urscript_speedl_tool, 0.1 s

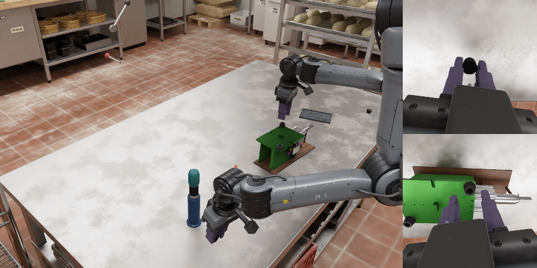R 339 686 1247, 0 100 0, 57 0 82, 36. L 45 761 684, -15 98 14, 79 3 62, 23. Base. Camera 1616, 1 53 85, 100 -1 0

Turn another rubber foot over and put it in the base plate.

speedl(in_tool([0.000, 0.000, 0.000, 0.00, 0.00, 0.00]), a=5) # right
rq_move(158) # right
speedl(in_tool([0.158, 0.156, -0.038, 0.09, 0.61, -0.12]), a=5) # left
rq_move(252) # left
set_base([0.000, 0.000, 0.00])
